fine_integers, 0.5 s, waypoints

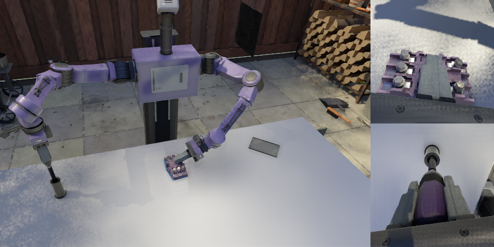R 514 -573 236, 0 -1 -100, -95 -31 0, 34. L 493 -60 50, 4 -91 -41, -100 -5 0, 0. Base. Camera 1320 -309 958, -74 25 -62, 29 96 4
51396,-57329,23568,25400,-18396,23,3399,49320,-6004,4977,15576,-14795,10047,0,0,0,0

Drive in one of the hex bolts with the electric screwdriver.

49277,-39458,25729,26440,-16969,-22,0,49301,-5973,4996,15573,-14793,10051,0,1,-1,5
